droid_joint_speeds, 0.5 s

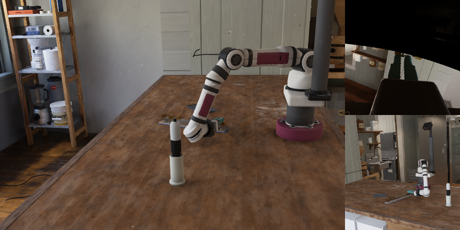R joints -31 78 77 -86 125 -68, 308 -3 47, -30 -95 -14, 95 -28 -13, 6. Camera 206 1356 516, 20 -93 -31, -98 -20 -4

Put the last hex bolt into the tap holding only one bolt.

[0.00, 0.00, 0.00, 0.00, 0.00, 0.00, 0.74]
